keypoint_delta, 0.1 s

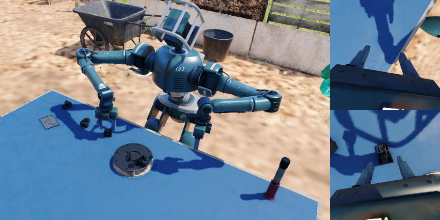R -248 924 1130, 0 100 0, 100 0 1, 59. L 215 827 937, 0 100 0, 33 0 94, 74. Base. Camera 980, 4 57 82, 100 -7 0

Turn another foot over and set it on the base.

R500502500 L500500500 B500500500
